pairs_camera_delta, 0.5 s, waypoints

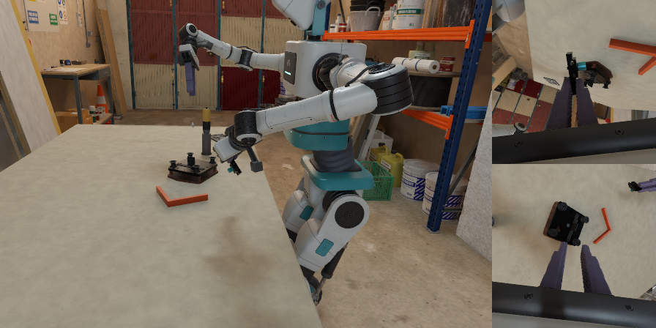R -214 -285 1422, 8 96 -25, -13 -24 -96, 24. L -44 -21 1074, -19 25 95, -83 48 -29, 9. Base. Camera 491, 4 -95 -32

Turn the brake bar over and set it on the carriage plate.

R: position x=+22 y=+11 z=-120 rotation rx=-16.1 ry=-23.6 rz=+6.4 | L: position x=-32 y=-72 z=+35 rotation rx=+30.9 ry=-1.2 rz=-6.1 grip=-8 | base forward=+0 left=+0 turn_left=+0.0
